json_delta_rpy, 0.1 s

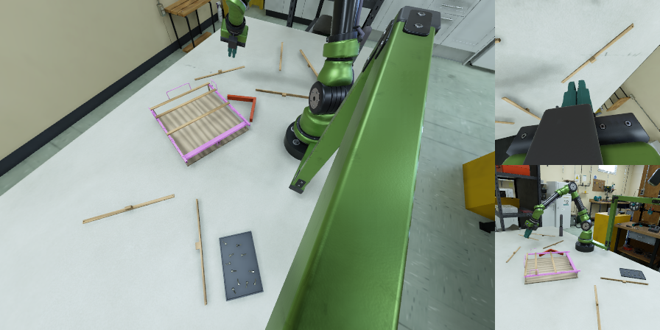R 441 -188 134, 35 -28 -89, 88 42 22, 6. Camera 12 444 528, 23 -41 -88, -87 -49 0

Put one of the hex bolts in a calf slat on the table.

{"arm": {"position": {"x": 1.6, "y": -17.4, "z": -14.8}, "rotation": {"roll": -0.9, "pitch": 2.0, "yaw": 2.0}, "grip": 0.04}}
